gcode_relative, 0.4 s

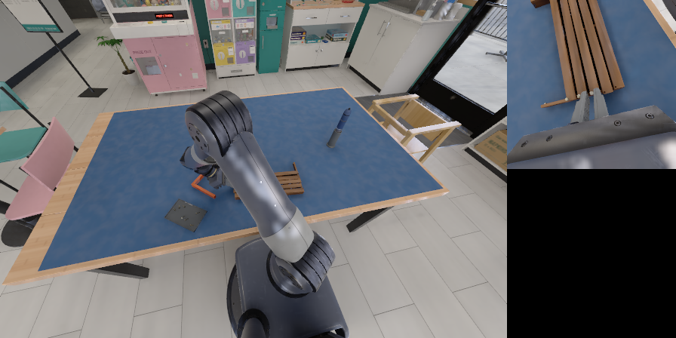R 428 148 40, -6 -55 -83, -100 10 1, 11. Base. Camera 14 140 687, 59 -12 -80, -20 -98 0

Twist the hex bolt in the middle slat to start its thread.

G91 G1 X-0.7 Y-6.6 Z6.3 A20.0 B-2.2 C-0.3 S11.2
